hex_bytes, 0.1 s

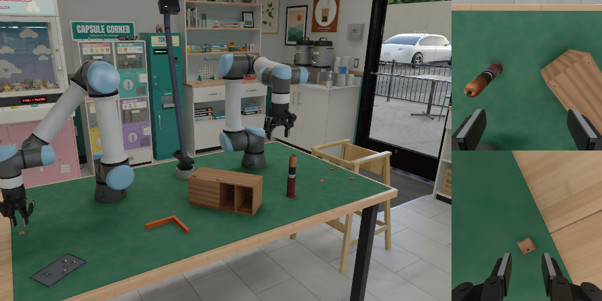R -800 697 1218, 0 100 0, -100 0 -7, 34. L 231 432 1485, 0 100 -1, -86 -1 -51, 85. Camera 758, 0 32 95, 100 0 0

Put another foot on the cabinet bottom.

8007FF81E8017FE99698E800800800800800800000
